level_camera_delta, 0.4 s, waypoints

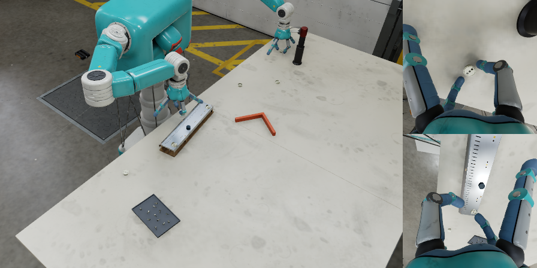R -84 952 1105, 0 100 0, 42 0 -91, 30, tips 0 -22 111, 95 0 110, 0 22 111, -96 0 108. L 431 1077 1750, 5 100 -6, 60 -8 -80, 35, tips 0 24 123, 96 0 109, 0 -24 123, -96 0 108. Base. Camera 1091, 0 70 71, 100 0 0

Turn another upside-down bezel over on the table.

R500500500500500500499t500500500i501500499m500500500r500500500 L500501500500500500488t500493500i500500500m500505500r500500500 B500500500
